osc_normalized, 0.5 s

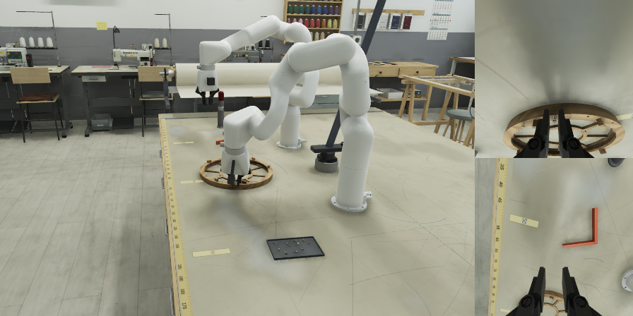R 469 -431 231, 0 0 -100, -97 -25 0, 24. L 444 163 55, -11 -33 -94, 93 -35 2, 12. Camera 728 1462 645, -20 -91 -35, -98 21 2

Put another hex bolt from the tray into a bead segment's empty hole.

[0.000, 0.000, 0.000, 0.000, 0.000, 0.000, 0.46, 0.019, 0.466, 0.176, 0.384, -0.119, 0.176, 0.73]
